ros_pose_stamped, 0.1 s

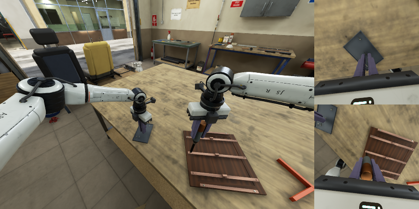R 460 -103 940, 0 0 -100, 25 -97 0, 30. L 539 184 798, 0 0 -100, -54 -84 0, 10. Base. Camera 154 17 1330, 77 15 -62, 20 -98 0
right_pose: {position: {x: 0.4598, y: -0.1027, z: 0.9403}, orientation: {x: -0.992, y: -0.124, z: 0.000, w: 0.000}}
right_gripper: {position: 0.0301}
left_pose: {position: {x: 0.5389, y: 0.1837, z: 0.7977}, orientation: {x: 0.959, y: -0.283, z: 0.001, w: 0.001}}
left_gripper: {position: 0.0100}
base: {forward: 0.0000, left: 0.0000, turn_left: 0.000}

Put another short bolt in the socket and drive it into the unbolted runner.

right_pose: {position: {x: 0.4597, y: -0.1026, z: 0.9412}, orientation: {x: -0.992, y: -0.124, z: 0.001, w: 0.001}}
right_gripper: {position: 0.0003}
left_pose: {position: {x: 0.5400, y: 0.1840, z: 0.7997}, orientation: {x: 0.916, y: -0.402, z: 0.001, w: 0.001}}
